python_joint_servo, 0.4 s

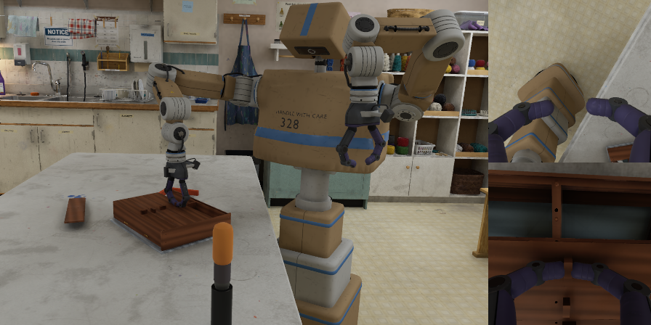R joints 106 45 -121 109 -65 3 82, 367 -317 61, 0 4 -100, 34 94 3, 2, tips 0 -11 130, 0 7 130. L joints 133 21 -118 89 -84 37 -62, 415 245 281, -1 5 -100, 84 -53 -4, 32, tips 0 25 131, 0 -24 131. Torso joints 454. Base. Camera 1395 468 506, -86 -46 -23, -48 88 3
right.servo_j([1.847, 0.792, -2.120, 1.911, -1.128, 0.051, 1.429])
right.gripper.move(0.002)
right.move_thumb(0.000, -0.011, 0.130)
right.move_index(0.000, 0.007, 0.130)
left.servo_j([2.326, 0.368, -2.058, 1.560, -1.460, 0.648, -1.088])
left.gripper.move(0.032)
left.move_thumb(0.000, 0.025, 0.131)
left.move_index(0.000, -0.024, 0.131)
torso.move(0.454)
base.move(0.000, 0.000, 0.000)

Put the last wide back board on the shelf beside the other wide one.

right.servo_j([1.684, 0.847, -1.832, 1.898, -1.328, -0.001, 1.391])
right.gripper.move(0.000)
right.move_thumb(0.000, -0.008, 0.128)
right.move_index(0.000, 0.004, 0.129)
left.servo_j([2.342, 0.364, -2.058, 1.551, -1.472, 0.661, -1.102])
left.gripper.move(0.033)
torso.move(0.447)
